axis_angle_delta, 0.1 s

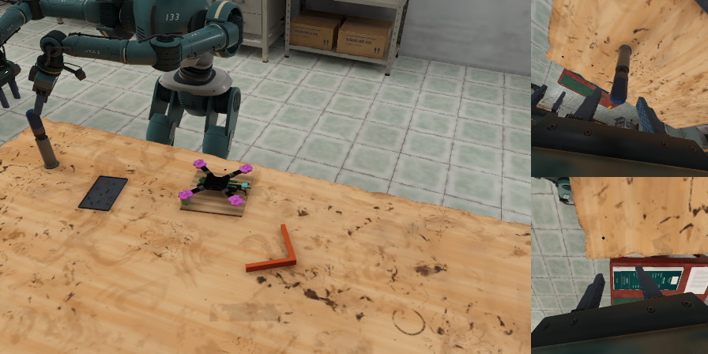R 397 -462 131, 0 0 -100, 98 18 0, 55. L 509 -196 226, 20 -41 -89, 89 46 -1, 62. Base. Camera 1377 839 905, -73 -26 -63, -34 94 0

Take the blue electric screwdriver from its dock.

right position: 0.0 0.0 0.0; rotation: 0.41 0.81 -0.41 0.2
left position: 0.6 -0.5 -1.5; rotation: 0.01 -0.01 -1.00 6.1
base: 0.0 0.0 0.0
